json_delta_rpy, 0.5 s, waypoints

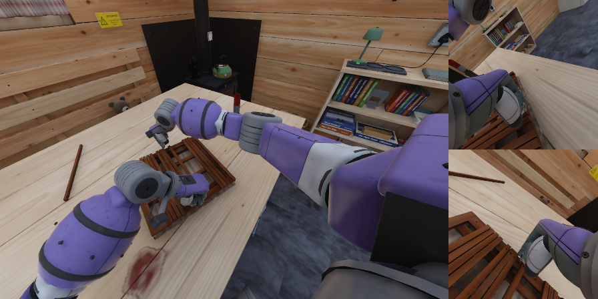R 701 -119 51, 0 0 -100, 97 24 0, 0, tips 21 44 80, 17 47 124, 6 44 75, -10 40 66. L 384 -115 50, 0 1 -100, 2 100 1, 0, tips 21 -44 80, 17 -48 124, 6 -44 74, -10 -40 66. Base. Head -37 45. Camera 166 -49 500, 56 -42 -71, -60 -80 0

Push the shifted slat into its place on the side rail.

{"right": {"position": {"x": -0.5, "y": 1.2, "z": -2.6}, "rotation": {"roll": -0.2, "pitch": 0.0, "yaw": 0.1}, "thumb": {"thumb_x": 0.1, "thumb_y": -0.2, "thumb_z": 0.2}, "index": {"index_x": -0.3, "index_y": 0.8, "index_z": 0.6}, "middle": {"middle_x": 0.0, "middle_y": -0.1, "middle_z": -0.1}}, "left": {"position": {"x": 0.2, "y": 0.7, "z": -0.7}, "rotation": {"roll": -0.2, "pitch": -0.3, "yaw": 0.2}, "thumb": {"thumb_x": 0.1, "thumb_y": -0.1, "thumb_z": -0.2}, "index": {"index_x": -0.5, "index_y": 0.1, "index_z": 0.2}, "middle": {"middle_x": 0.0, "middle_y": 0.0, "middle_z": -0.5}, "ring": {"ring_x": 0.0, "ring_y": -0.2, "ring_z": -0.2}}, "base": {"forward": 0.0, "left": 0.2, "turn_left": 0.0}}
